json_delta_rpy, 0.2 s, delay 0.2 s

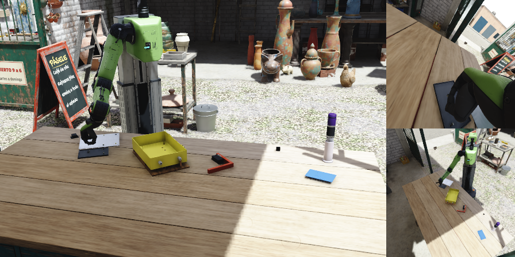R 445 -479 824, 4 4 -100, -89 -45 -5, 0, tips 18 41 106, 19 54 107, 6 44 66, -10 42 58. Base. Camera 2248 -858 1590, -82 43 -37, 48 88 -3

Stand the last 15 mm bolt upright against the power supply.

{"arm": {"position": {"x": -2.9, "y": -3.2, "z": 0.1}, "rotation": {"roll": -0.1, "pitch": 0.2, "yaw": -0.2}}, "base": {"forward": 0.0, "left": 0.0, "turn_left": 5.6}}
